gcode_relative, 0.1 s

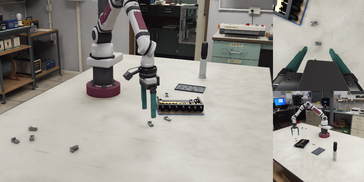R 331 -287 66, 5 3 -100, 65 -76 0, 80. Camera 661 -1350 532, -32 89 -33, 94 34 1

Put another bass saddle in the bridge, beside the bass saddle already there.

G91 G1 X0.1 Y-0.1 Z-0.7 A-0.3 B0.4 C0.0 S80.0
